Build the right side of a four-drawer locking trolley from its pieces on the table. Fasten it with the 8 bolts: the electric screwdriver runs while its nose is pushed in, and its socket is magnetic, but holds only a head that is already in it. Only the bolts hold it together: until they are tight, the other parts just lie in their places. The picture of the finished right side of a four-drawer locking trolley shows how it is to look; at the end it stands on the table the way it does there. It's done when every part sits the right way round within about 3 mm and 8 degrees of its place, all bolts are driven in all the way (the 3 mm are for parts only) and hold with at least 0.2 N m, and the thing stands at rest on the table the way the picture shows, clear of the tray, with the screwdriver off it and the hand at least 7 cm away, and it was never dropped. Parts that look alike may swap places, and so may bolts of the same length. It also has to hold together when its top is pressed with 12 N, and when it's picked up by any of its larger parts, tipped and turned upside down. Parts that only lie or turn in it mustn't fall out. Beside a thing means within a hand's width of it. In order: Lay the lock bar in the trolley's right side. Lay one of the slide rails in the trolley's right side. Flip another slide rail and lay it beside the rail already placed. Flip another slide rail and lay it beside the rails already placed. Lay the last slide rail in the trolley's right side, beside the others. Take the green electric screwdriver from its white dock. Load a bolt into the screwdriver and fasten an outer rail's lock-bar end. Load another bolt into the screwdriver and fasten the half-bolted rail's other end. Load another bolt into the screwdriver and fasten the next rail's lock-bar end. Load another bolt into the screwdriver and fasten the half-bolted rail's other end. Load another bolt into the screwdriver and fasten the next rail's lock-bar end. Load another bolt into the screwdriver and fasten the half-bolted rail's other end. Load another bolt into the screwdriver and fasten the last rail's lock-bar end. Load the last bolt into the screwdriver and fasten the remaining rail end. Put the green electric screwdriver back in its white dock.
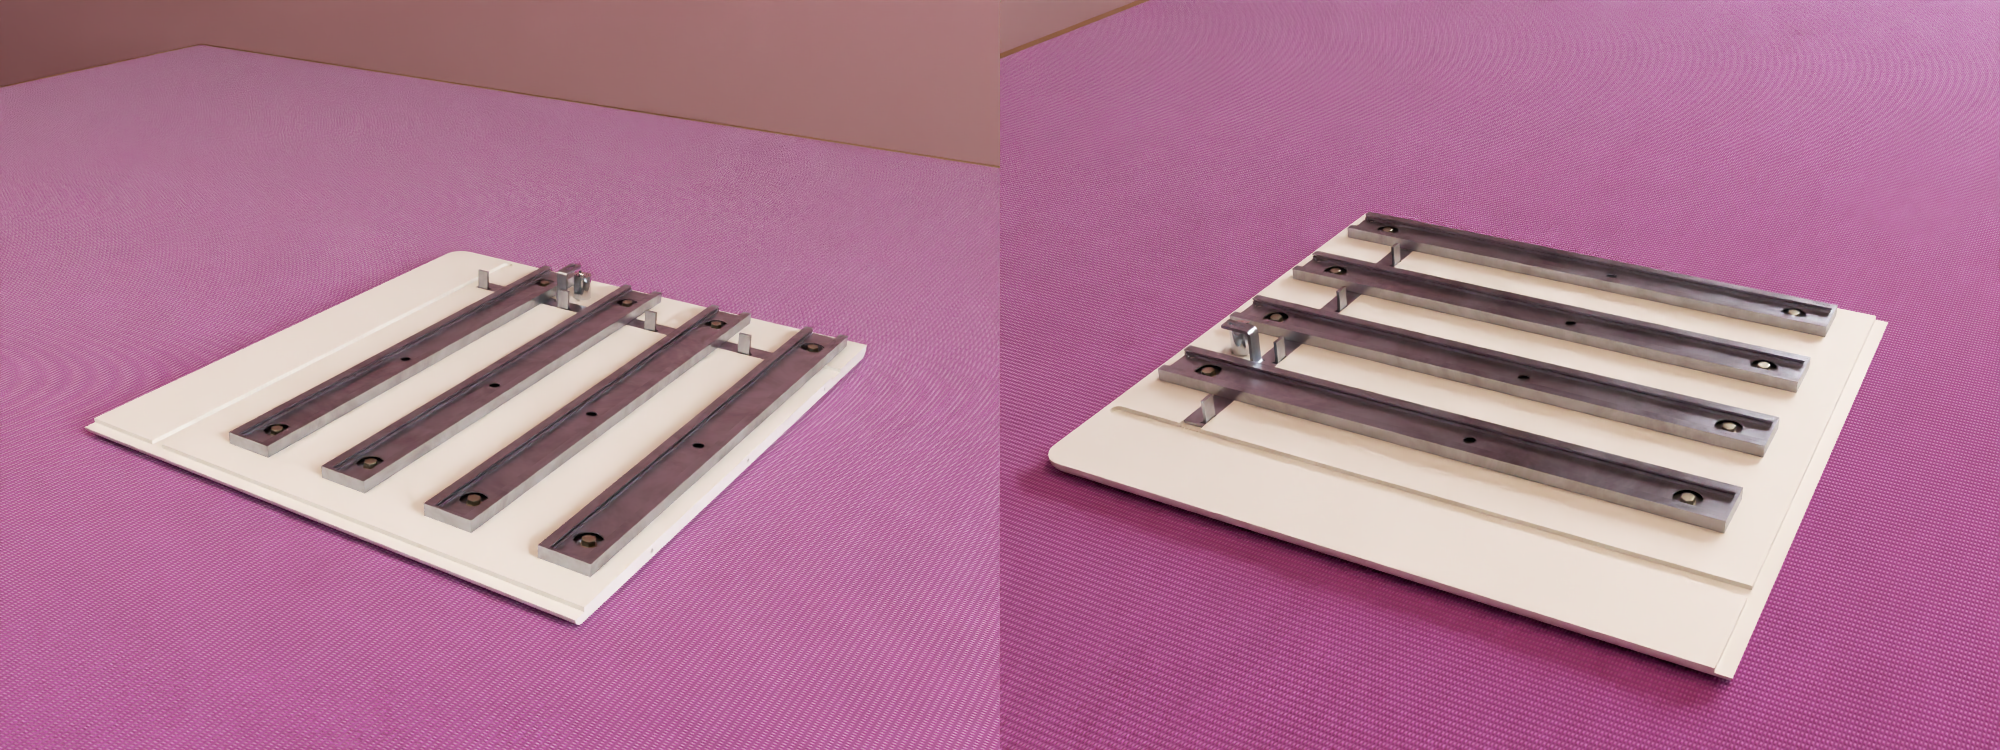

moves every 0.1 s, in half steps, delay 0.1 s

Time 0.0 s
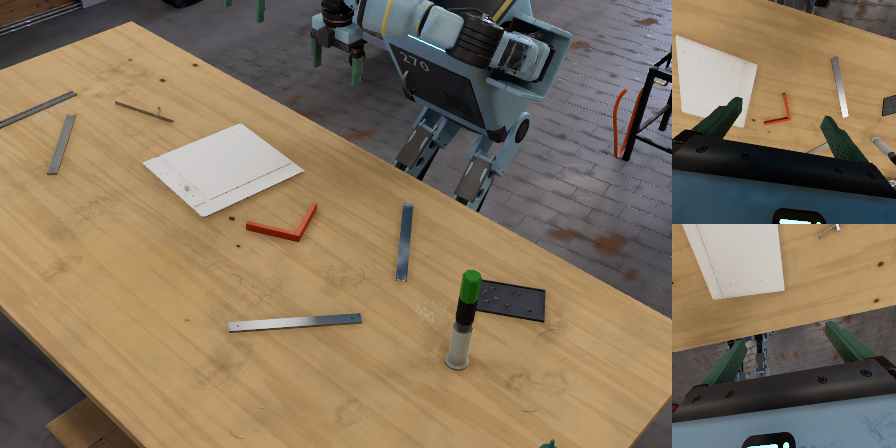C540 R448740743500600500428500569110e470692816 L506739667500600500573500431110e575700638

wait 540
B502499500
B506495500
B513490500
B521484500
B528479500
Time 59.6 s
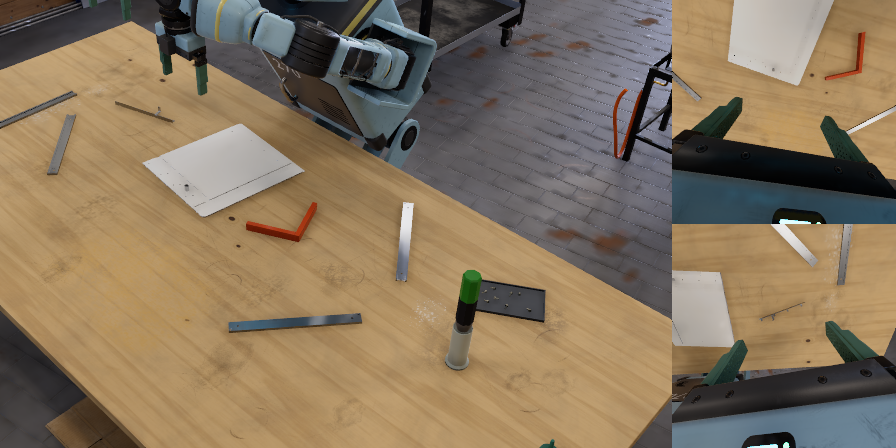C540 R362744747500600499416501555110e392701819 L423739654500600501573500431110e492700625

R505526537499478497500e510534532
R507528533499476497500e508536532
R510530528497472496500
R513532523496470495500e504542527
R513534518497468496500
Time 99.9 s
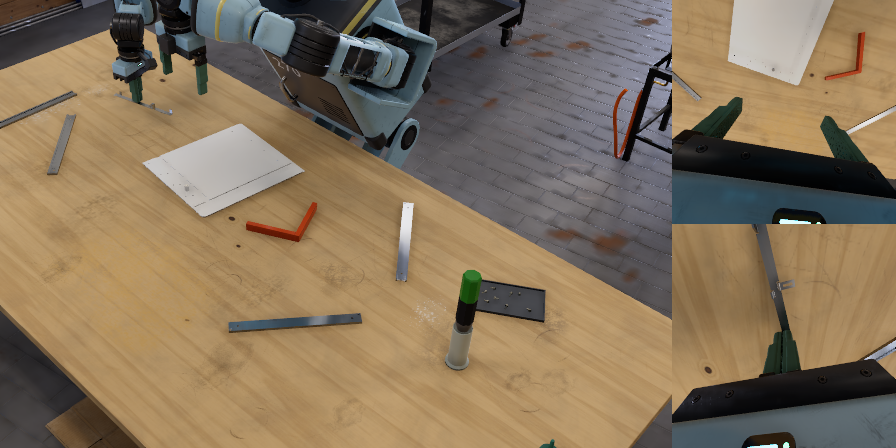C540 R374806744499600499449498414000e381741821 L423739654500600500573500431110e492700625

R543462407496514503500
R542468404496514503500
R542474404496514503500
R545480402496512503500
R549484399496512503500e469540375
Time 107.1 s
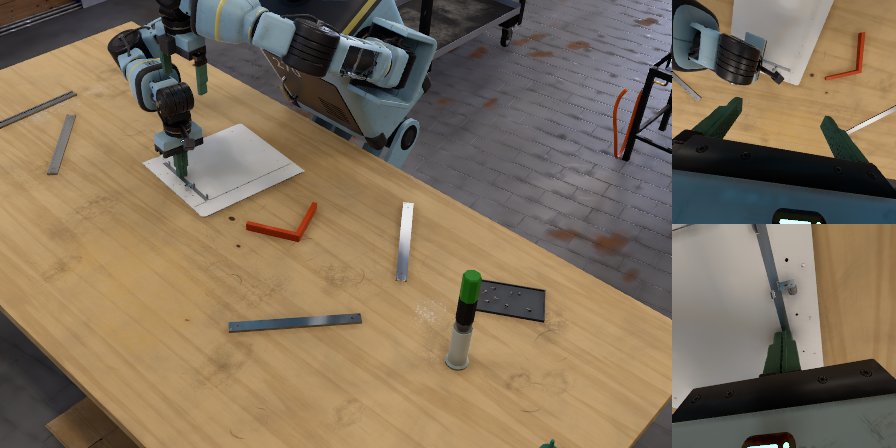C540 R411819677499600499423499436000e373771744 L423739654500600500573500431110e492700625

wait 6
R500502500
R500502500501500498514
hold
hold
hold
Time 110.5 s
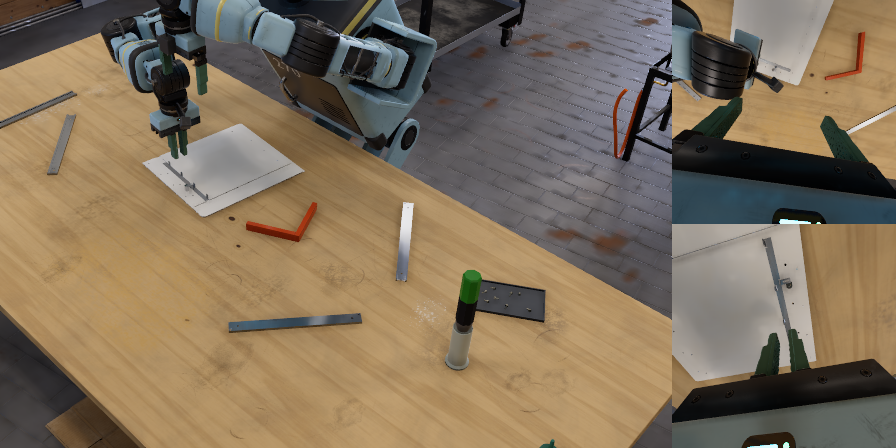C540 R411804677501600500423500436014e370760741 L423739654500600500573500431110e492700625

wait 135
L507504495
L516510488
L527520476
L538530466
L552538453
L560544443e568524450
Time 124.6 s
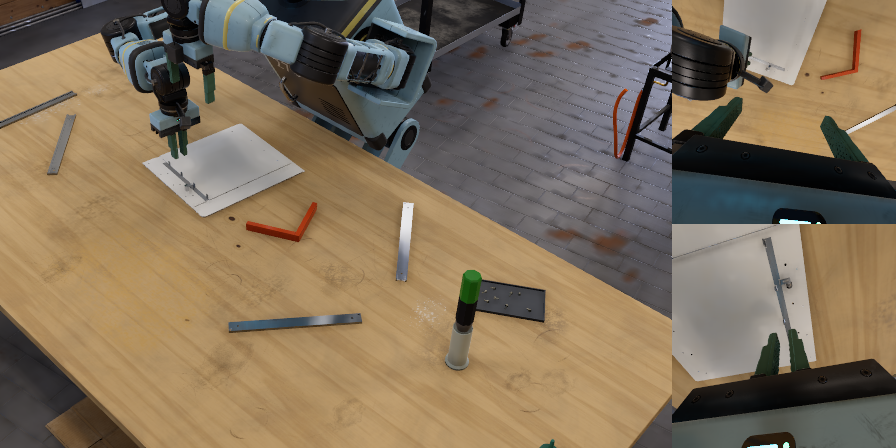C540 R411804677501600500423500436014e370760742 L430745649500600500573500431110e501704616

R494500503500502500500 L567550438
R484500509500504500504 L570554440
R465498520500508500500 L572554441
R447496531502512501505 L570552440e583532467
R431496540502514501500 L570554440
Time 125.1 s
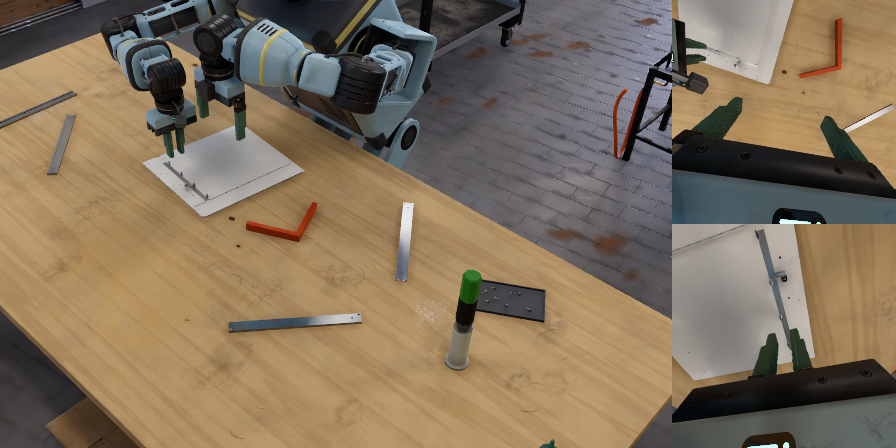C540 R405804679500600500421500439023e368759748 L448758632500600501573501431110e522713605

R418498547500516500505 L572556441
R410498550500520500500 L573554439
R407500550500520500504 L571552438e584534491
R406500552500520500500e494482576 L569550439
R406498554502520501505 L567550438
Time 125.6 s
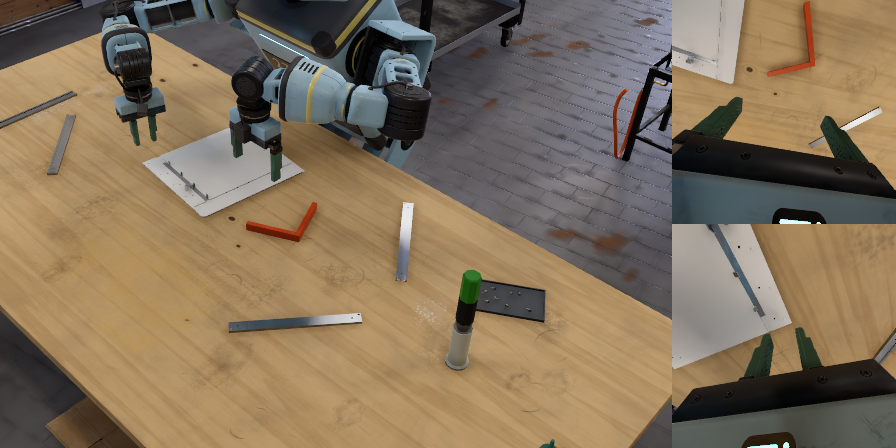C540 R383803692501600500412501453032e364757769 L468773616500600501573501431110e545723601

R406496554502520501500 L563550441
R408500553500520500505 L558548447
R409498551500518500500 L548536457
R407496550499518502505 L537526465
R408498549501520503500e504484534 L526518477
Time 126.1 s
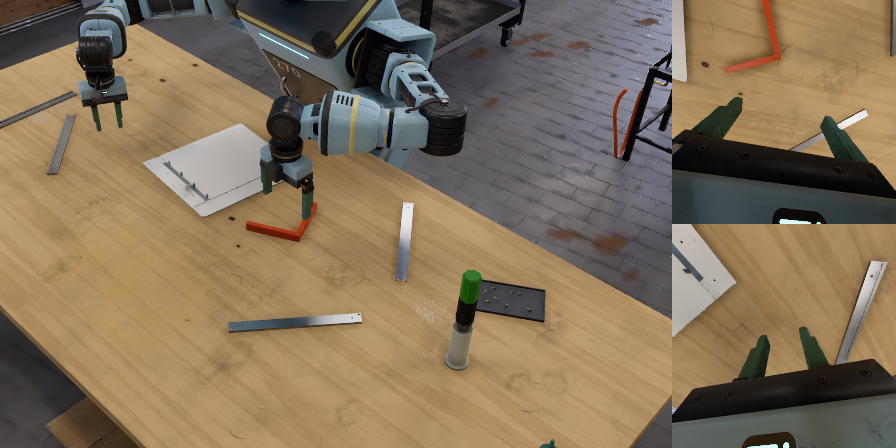C540 R357802706501600500405501470047e365753784 L483785603500600501573501431110e561731603

R407500548502520501505 L516512486
R407496548500520500500
R408496549500520500504
R420500544499518502500
R435508538501516503500 L500500500
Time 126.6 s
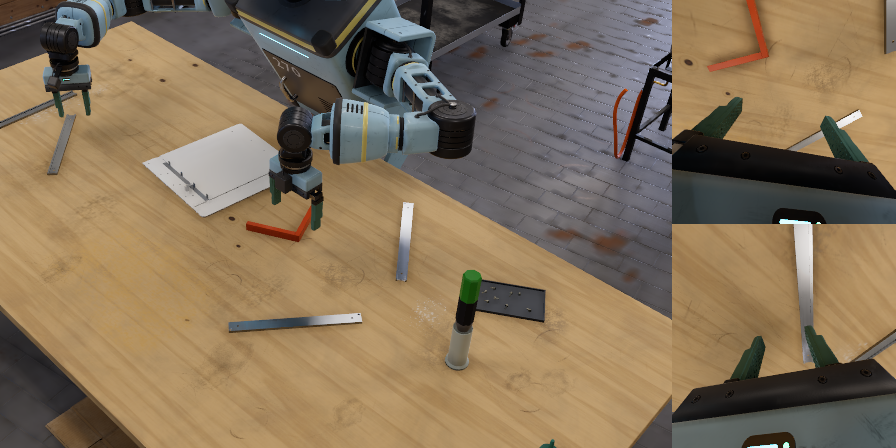C540 R333802719501600500401501488056e366751789 L486787600500600501573500431110e563732603

R457524525
R477538513
R493542505500500500500
R499536502
R502524501
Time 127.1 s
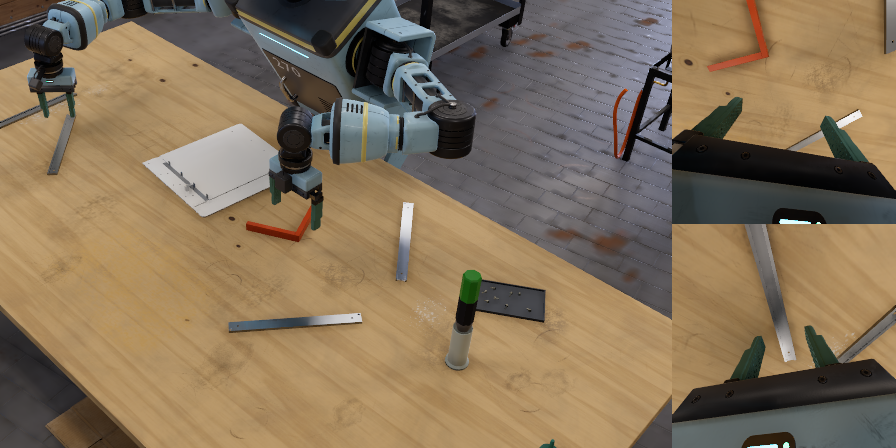C540 R325810724500600500400500494056e366754789 L486787600500600501573500431110e563732603

R502514501
hold
R500502500
hold
hold
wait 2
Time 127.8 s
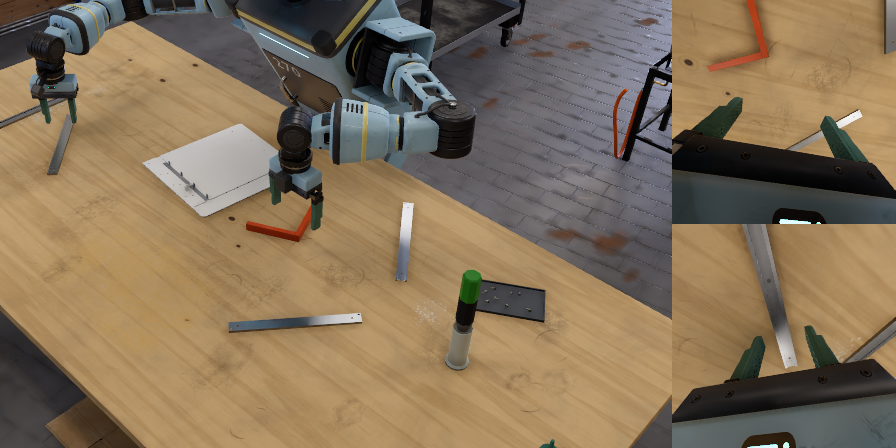C540 R325812724500600500400500494056e366754789 L486787600500600501573500431110e563732603

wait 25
R500502500500500500494
R502510501e500496500
R504520500500500500488
R504528500
R506534501
R504526502500502500500
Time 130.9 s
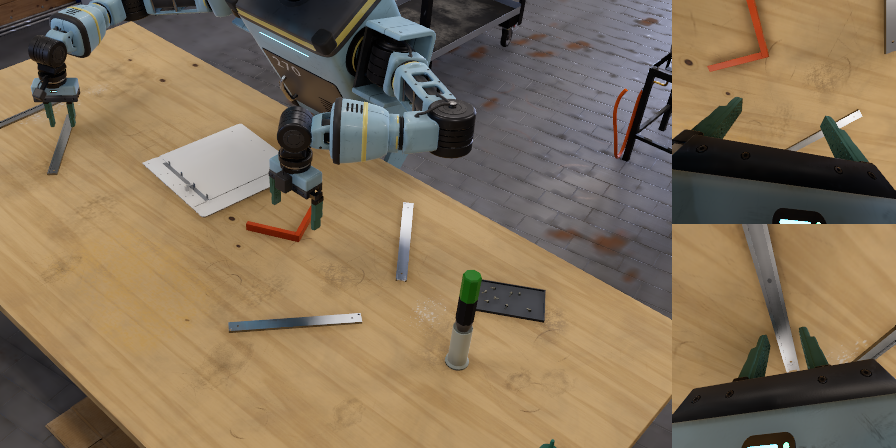C540 R326817724500600501400500494042e367755789 L486787600500600501573500431110e563731603

R502518501
R500514500
R500510500
hold
hold
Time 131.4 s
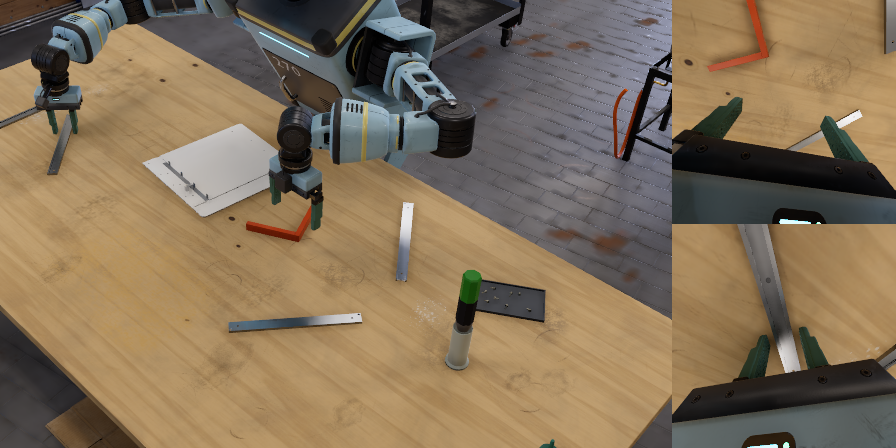C540 R326821725500600501400500495042e367756789 L486787600500600501573500431110e563731603

R500500500500500500460
R500500500500500500460
R500500500500500500460
hold
hold
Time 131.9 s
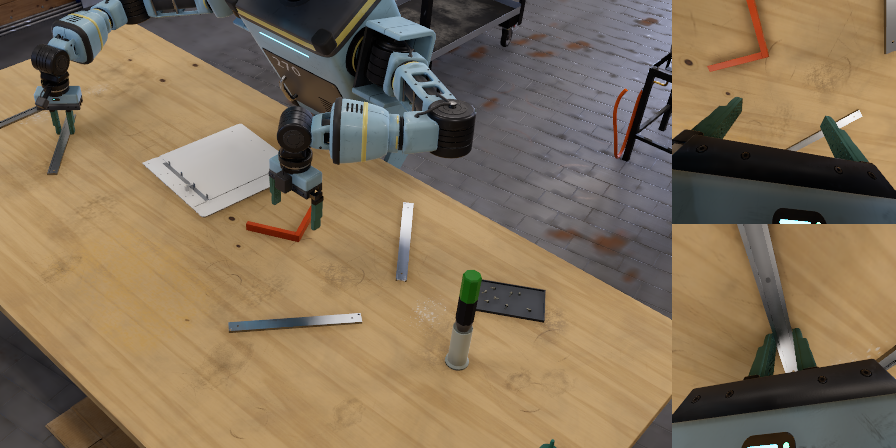C540 R326821725500600501400500495024e367756789 L486787600500600501573500431110e563731603

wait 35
R500496500
R500486500
R503470499500498500500
R511454497500494500500
R524448490498486499500
R537452481498472499500
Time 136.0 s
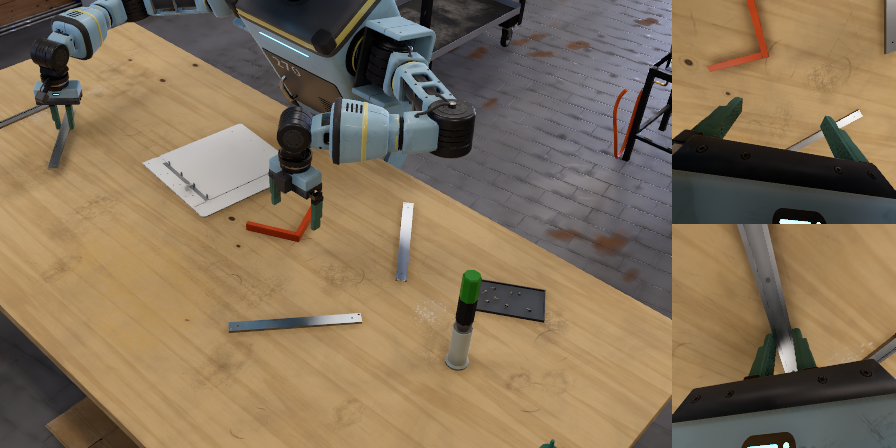C540 R328814724500600501400500491024e367754790 L486787600500600501573500431110e563731603

R553460474500460500500
R565466467500454500500
R571474465500454500500e496490495
R569482469500454500500
R565488471499454497500
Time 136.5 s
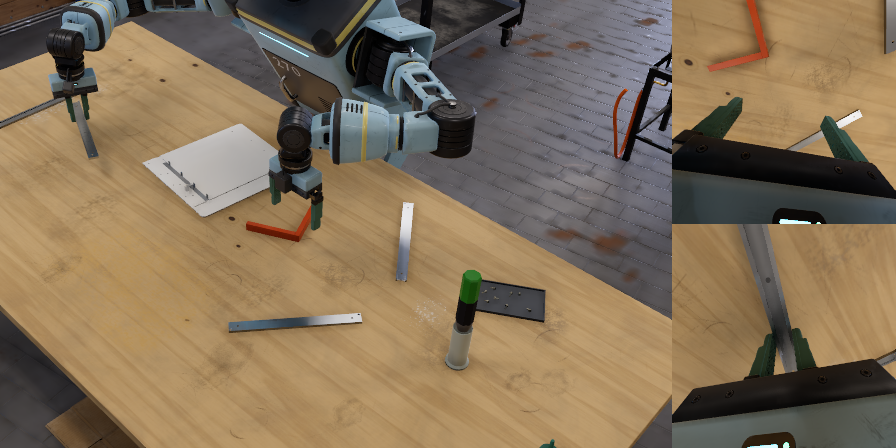C540 R343805716499600501411500454024e366752790 L486787600500600501573500431110e563732603

R565492467499454497500
R571498465500454500500
R572500466500456500500
R573500464498456499500
R572502463499454497500
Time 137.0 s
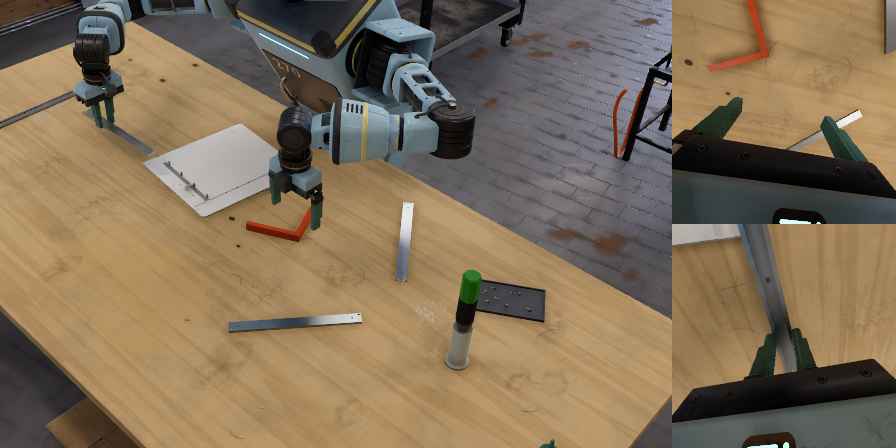C540 R362804707500600501438500421024e365754784 L486787600500600501573500431110e563732603

R571502465501454498500e496504461
R572502468500454500500
R572500468500456500500
R572502466500456500500
R572500463498454499500
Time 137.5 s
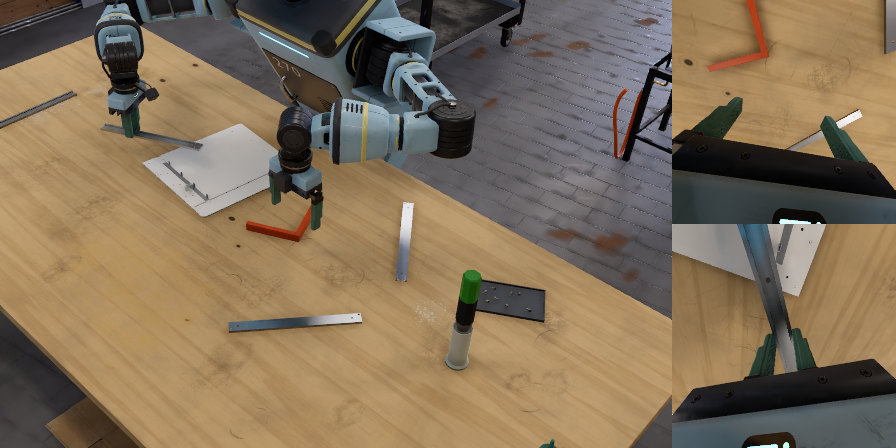C540 R382804698499600501477501403024e364756772 L486787600500600501573500431110e563731603

R573500464499454497500
R572500466501454498500
R574500467500456500500e505502435
R574500467500456500500
R572502466499454497500
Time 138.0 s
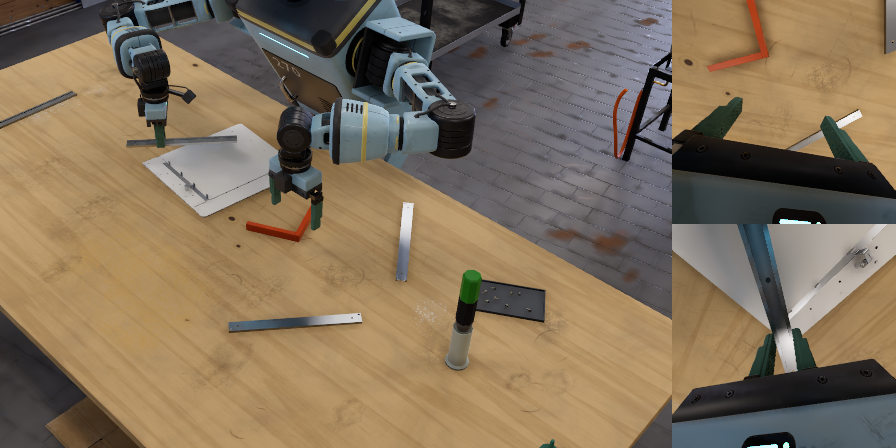C540 R401805689499600500519501402024e366758755 L486787600500600501573500431110e563732603

R571502465499454497500
R571504465500456500500
R564506469500458500500
R551510477500464500500
R534518484498474499500
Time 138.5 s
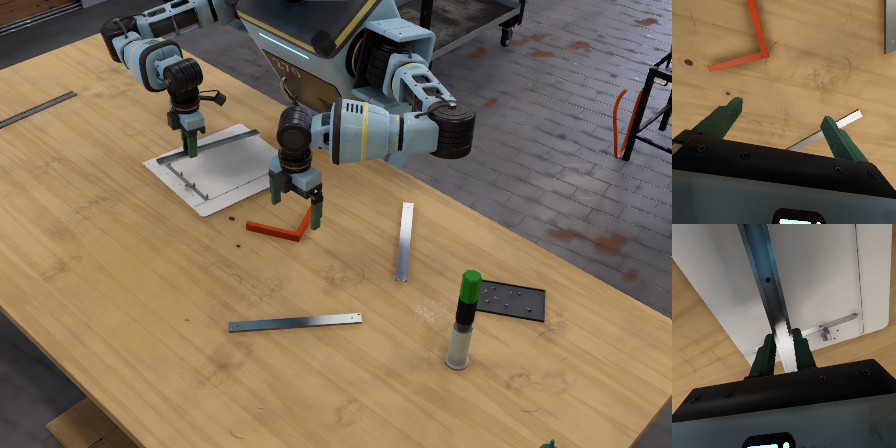C540 R420806680500600500557501418024e371760738 L486787600500600501573500431110e563732603

R522532489
R513542493501498498500
R505542496
R501534498
R500518500
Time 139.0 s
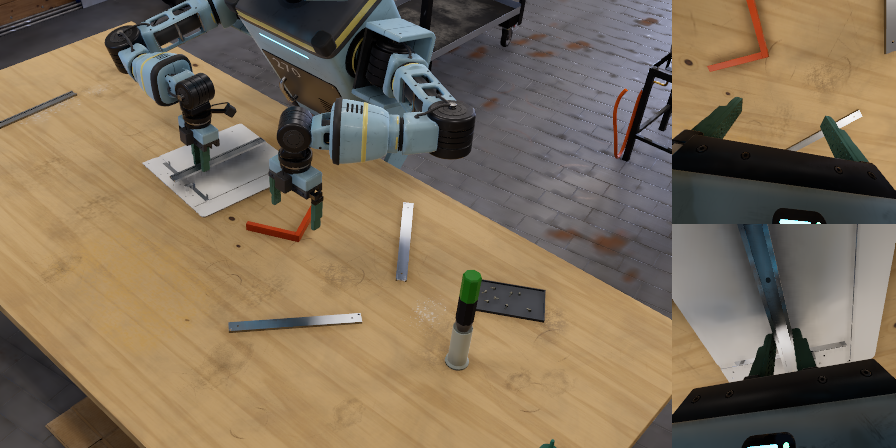C540 R424816678500600500564500423024e374765737 L486787600500600501573500431110e563732603

R499508502
hold
hold
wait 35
R501504503
R501506503
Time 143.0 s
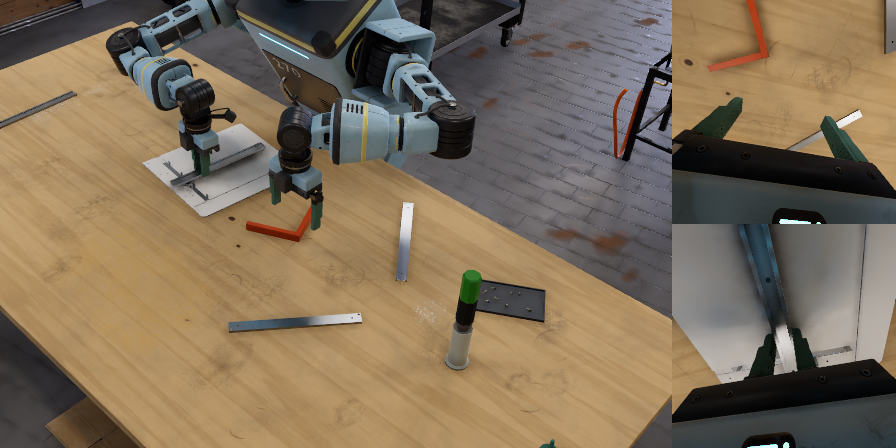C540 R424817678500600500564500423024e374766737 L486787600500600501573500431110e563732603

R501506503
R500504500
R500504500
R500504500
R502504501
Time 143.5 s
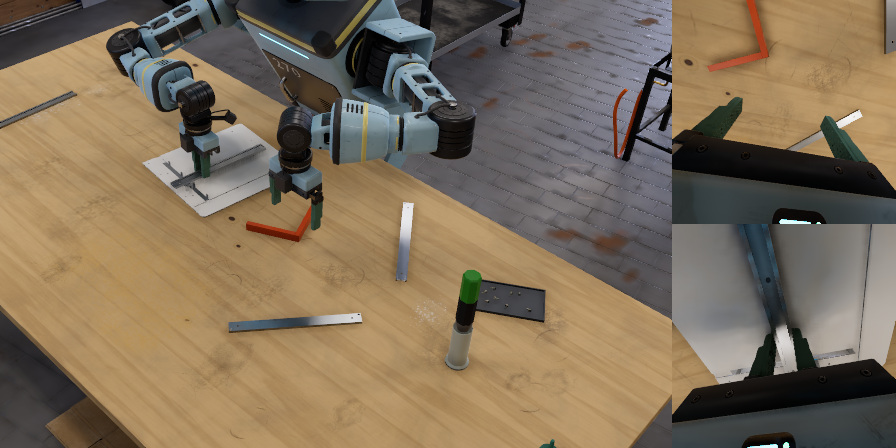C540 R424819679500600500564500423024e374767737 L486787600500600501573500431110e563732603

hold
R501502503
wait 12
R499500502
R500500500502500501515
R500500500502500501514
hold
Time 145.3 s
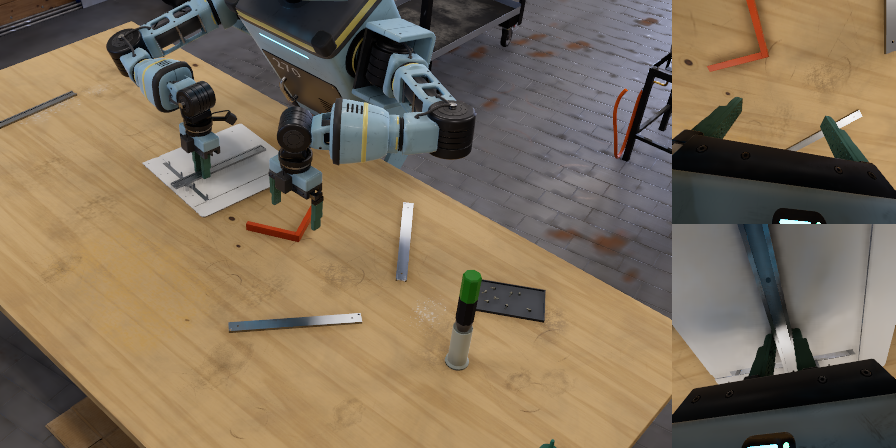C540 R424819679499600500564501423032e374767737 L486787600500600501573500431110e563732603

hold
R500498500
R500492500
R500482500
R500474500
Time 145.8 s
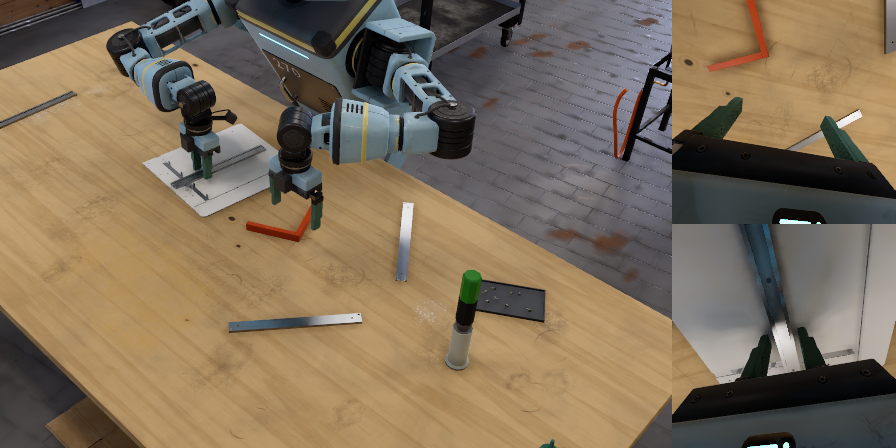C540 R424817679499600500564501423038e374766737 L486787600500600501573500431110e563732603

R500464500
R498454499
R498450499
R499458502e496472495
R502470501
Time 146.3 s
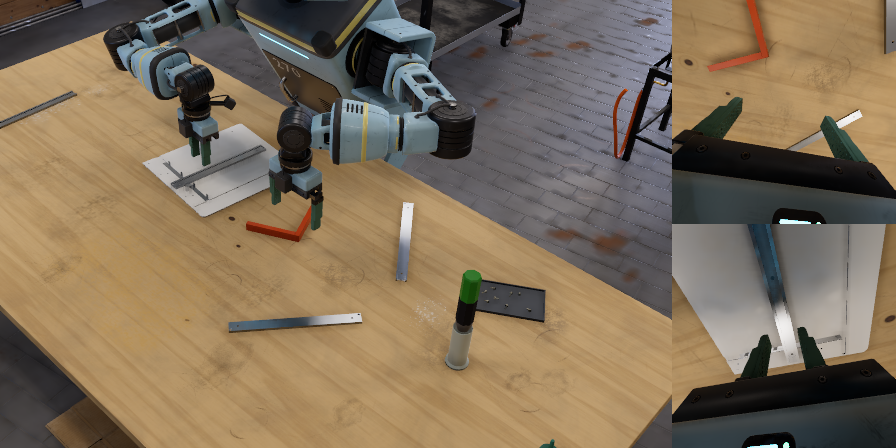C540 R424806679499600500564501423038e373760735 L486787600500600501573500431110e563732603

R502482501
R500492500
hold
hold
hold
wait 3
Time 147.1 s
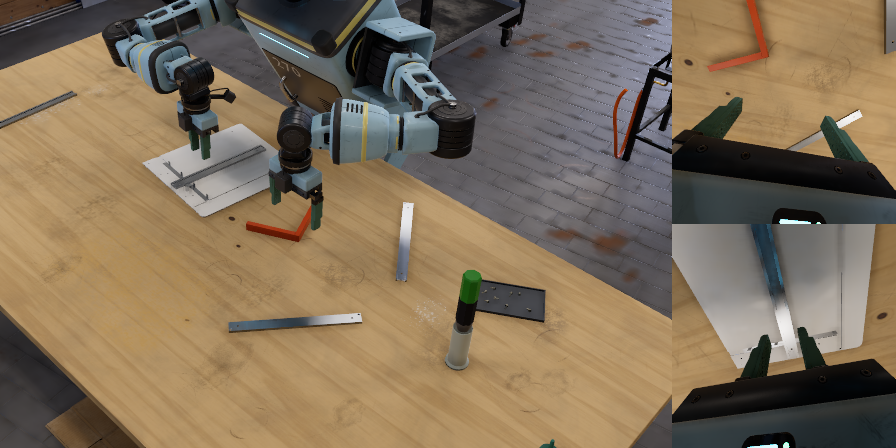C540 R424804679499600501564501423038e372759735 L486787600500600501573500431110e563731603

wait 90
L502502496500496500500
L502502492500488500496
L501504485500478500500
L501508478500468500492
L502510471500456500500
L502510467500448500495
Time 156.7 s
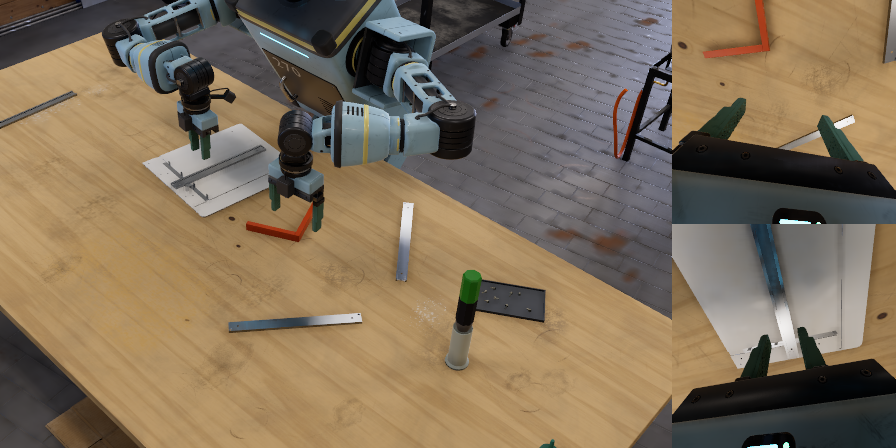C540 R424804679499600501564501423038e372759735 L486788596500600501585500447101e563732603

L502510462500444500500e498498499
L502512462500442500496
L500512462500442500500
L500514462500444500495
L498510461498442499500
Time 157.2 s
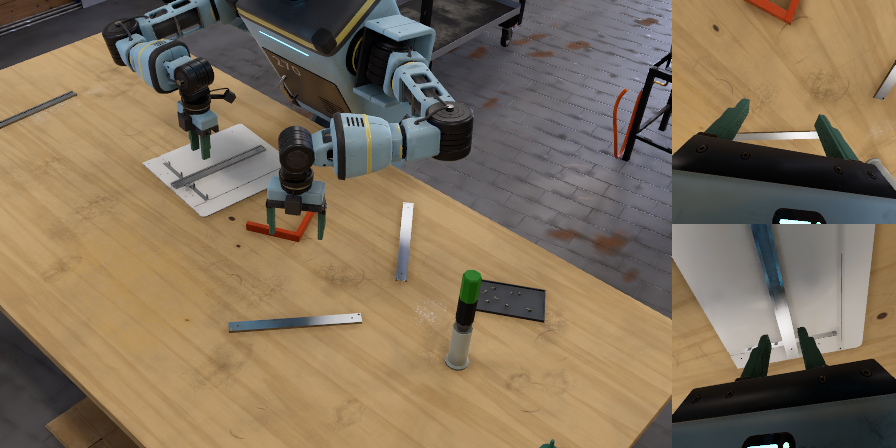C540 R424804679499600501564501423038e373758735 L486791586500600501600500497087e561733603

L500510462498442499495
L502510462500442500500e492496498
L502510462499444502495
L500510462499444502500
L502512462500442500495
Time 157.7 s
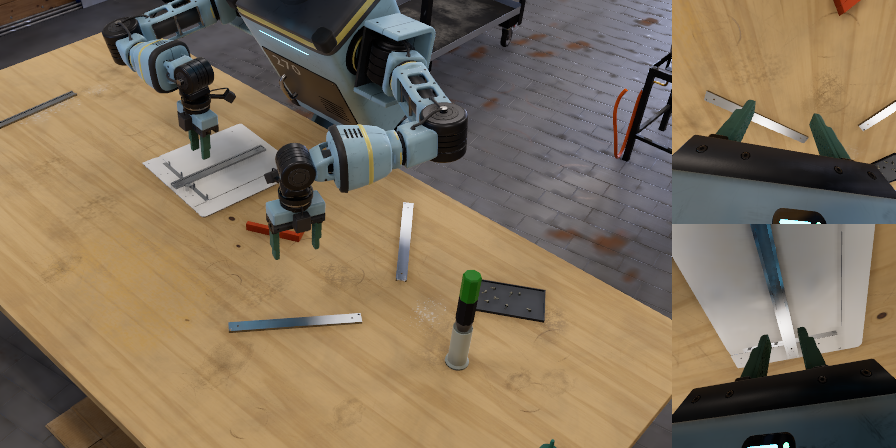C540 R424804679499600501564501423038e373758735 L487794576500600501587500549077e559733602

L502510462500442500500
L502512462498442499496
L502512462498444499500
L501512464500444500495
L501512464500442500500e482498495
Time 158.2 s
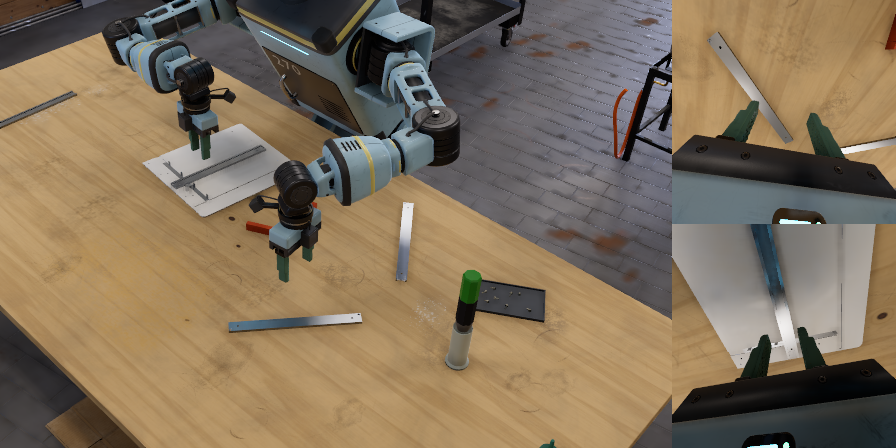C540 R424804679499600501564501423038e373758735 L487797566500600500549499587063e554735601

L499512463500442500495
L500510466498444499500
L500510470497446501500
L502518476500454500500
L502518479500466500500
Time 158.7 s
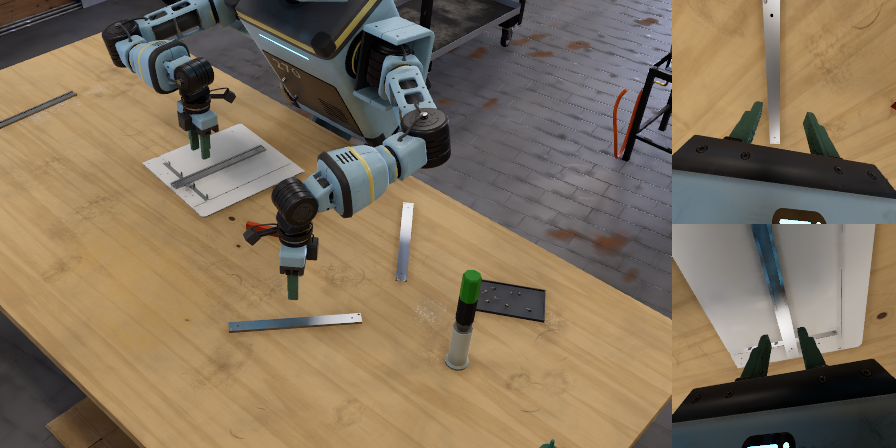C540 R424804679499600500564501423038e372759735 L487801557500600500499500600058e550736600

L502530483500482500500
L500540487498494499503
L499542493
L498536499499500502495
L500524500
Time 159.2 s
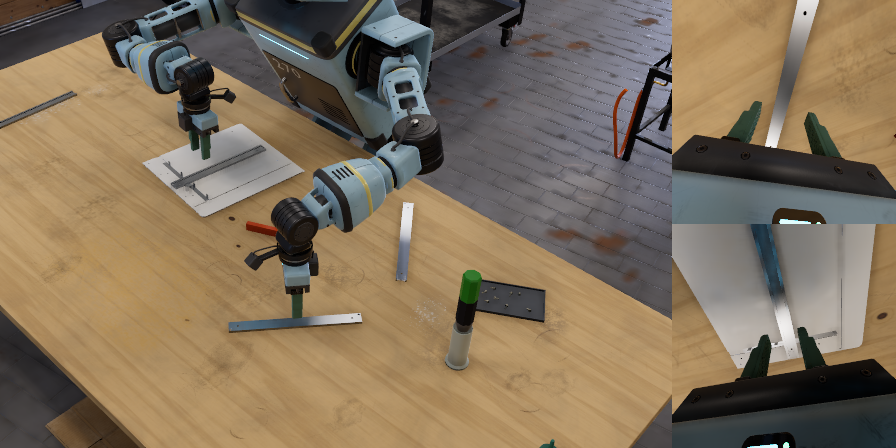C540 R424804679499600501564501423038e372759735 L487810553501600500486500599061e547740599

L501512498
L500506500
hold
hold
hold
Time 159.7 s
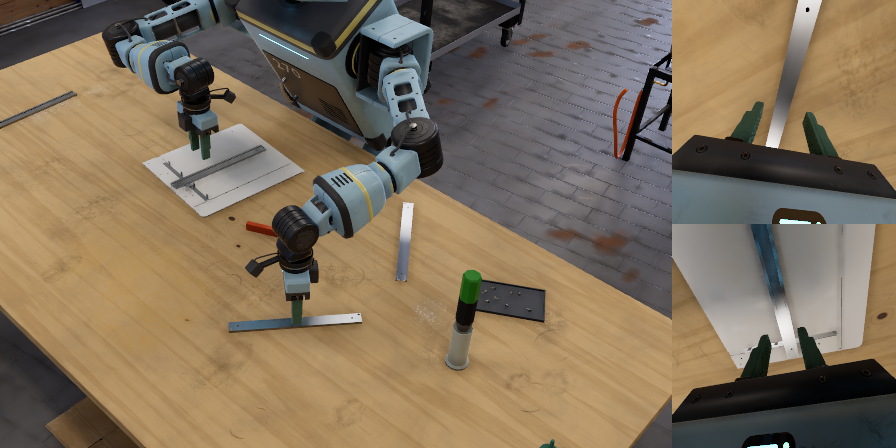C540 R424804679499600501564501423038e372759735 L487812553500600500486500599056e547741599

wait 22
L500502500500500500495
L501510498
L501520498501502498488
L503528499
L500530500
L500526500
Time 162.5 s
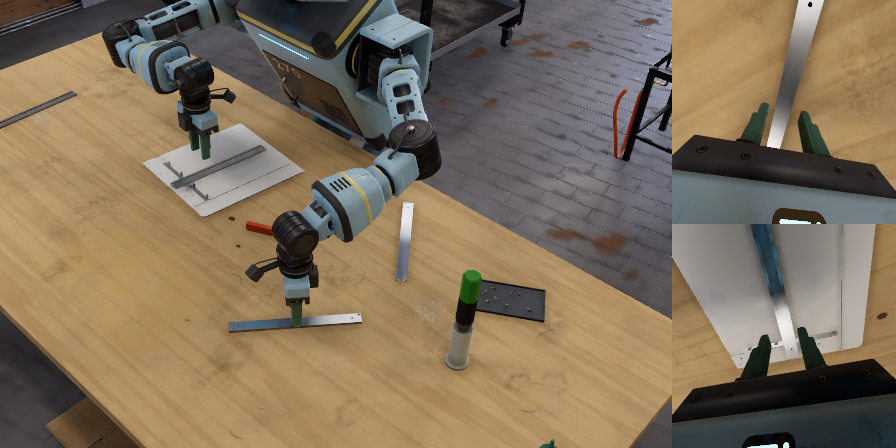C540 R424804679499600501564501423038e372759735 L488817553501600501487499599042e546743599

L498518499
L500512500e496498500
L500510500
hold
hold
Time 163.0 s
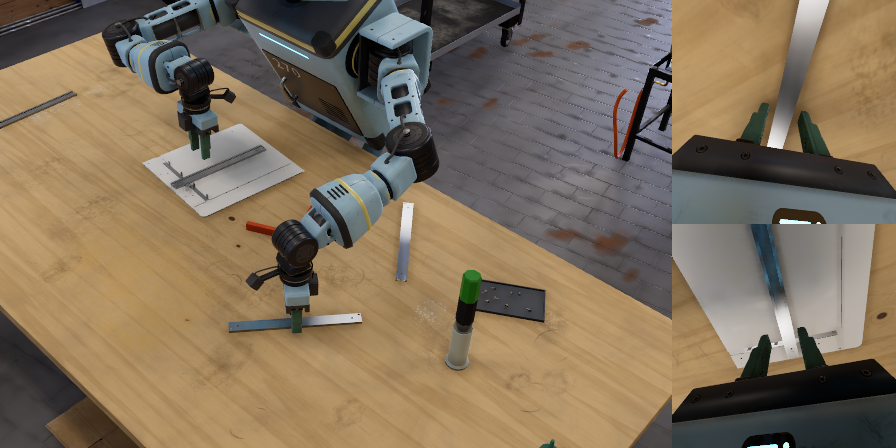C540 R424804679499600500564501423038e372759735 L487821553501600501487499599042e544744599

L500500500500500500460
L500500500500500500460
L500500500500500500460
hold
hold
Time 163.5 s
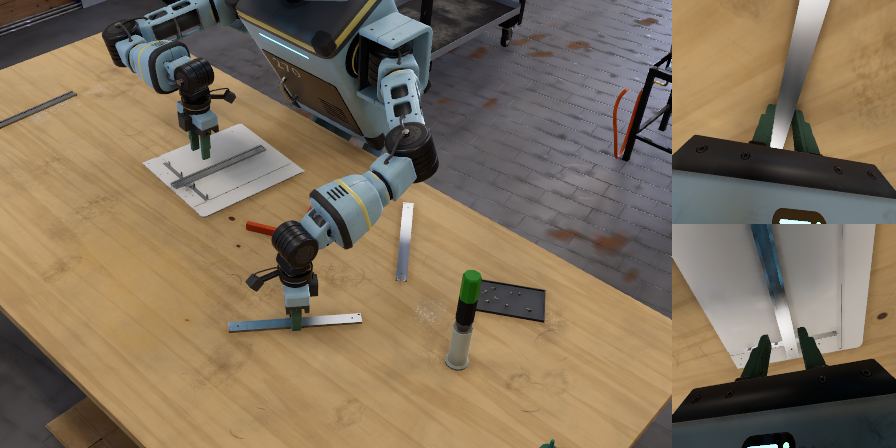C540 R424804679499600501564501423038e372759735 L487821553501600501487499599024e544744599

L500496500
L501490498
L500478500
L500466500
L498452499
L496442498
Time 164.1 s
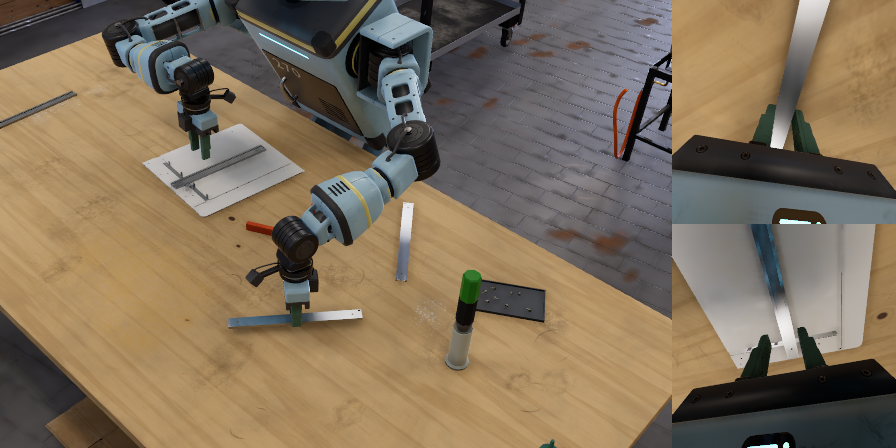C540 R424804679499600501564501423038e372759735 L487816553501600501487499599024e546741599

L496446500
L499456502
L502470501
L502484501
L500492500
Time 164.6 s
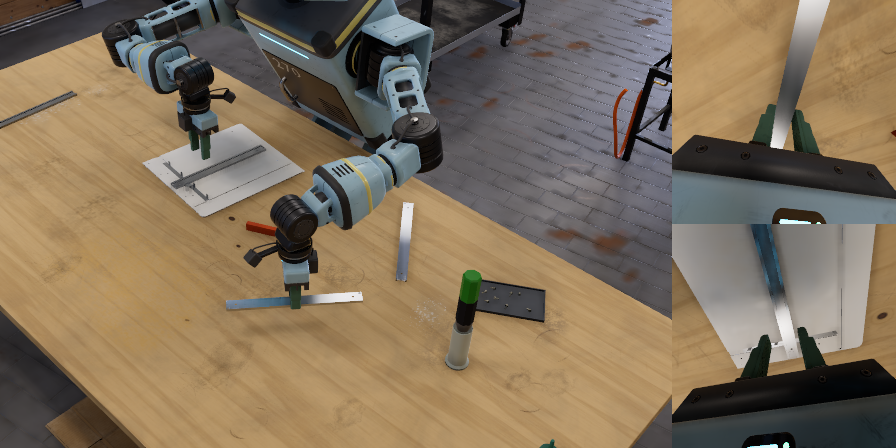C540 R424804679499600501564501423038e372759735 L487804553501600501487499599024e547737599

hold
hold
hold
hold
hold
L500500500
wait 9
B494496500
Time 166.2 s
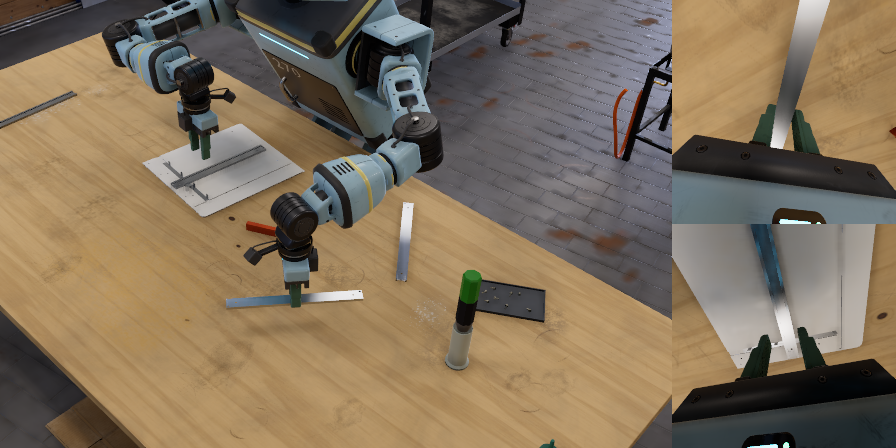C540 R424804679499600501564501423038e372759735 L487804553501600501487499599024e547737599

B483488500
B472480500
R502496510498500499500 B466477501
R502498505 B469478501
B478484500
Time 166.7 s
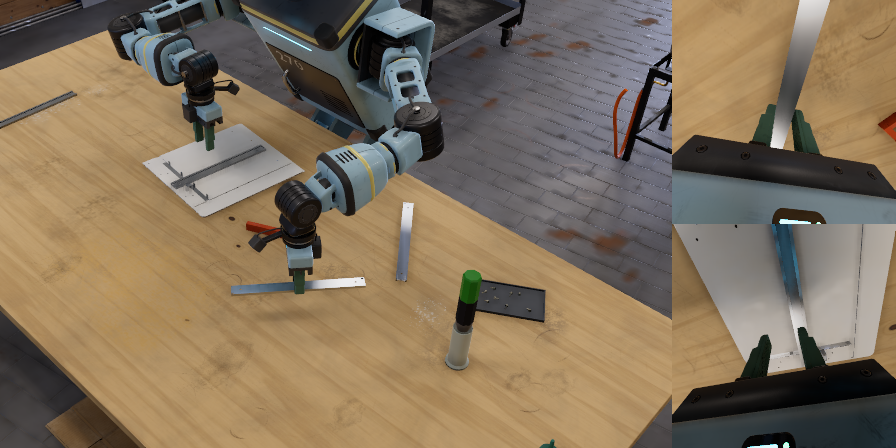C540 R426803694500600500564500423038e375759751 L489803568501600501487500599024e550737616

hold
hold
hold
hold
hold
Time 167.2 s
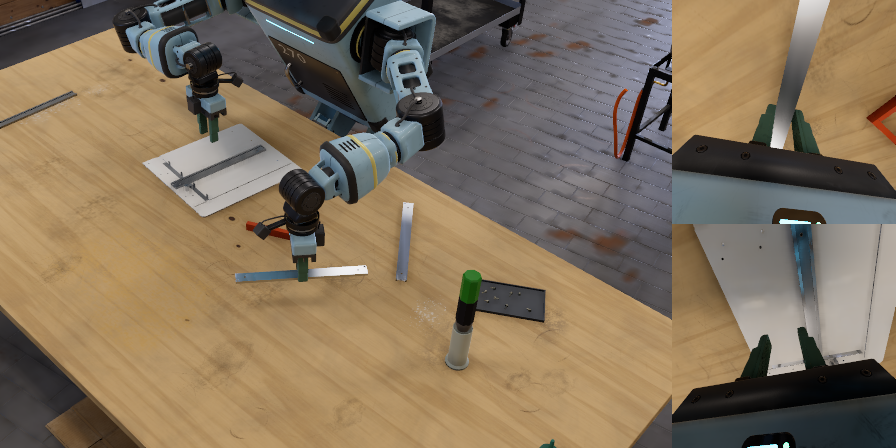C540 R427804697500600501564500423038e375759754 L490804571501600501487499599024e550737618

hold
hold
hold
hold
hold
